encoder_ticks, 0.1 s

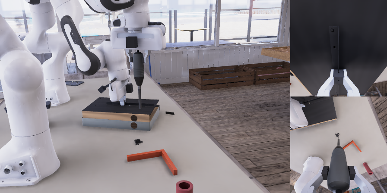R joints 17 -29 -3 149 -2 60 -36, 430 -270 322, 0 0 -100, 78 -63 0, 38. L joints 91 25 -37 136 32 22 1, 394 -32 87, 9 -4 -99, 45 89 0, 0. Camera 260 -1189 486, 19 93 -31, 98 -21 -4
2243,1717,2010,3743,2027,2732,1639,38,3083,2330,1632,3597,2412,2293,2064,0

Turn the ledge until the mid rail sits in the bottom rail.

2243,1716,2010,3742,2027,2734,1639,0,3086,2332,1632,3599,2412,2285,2067,0
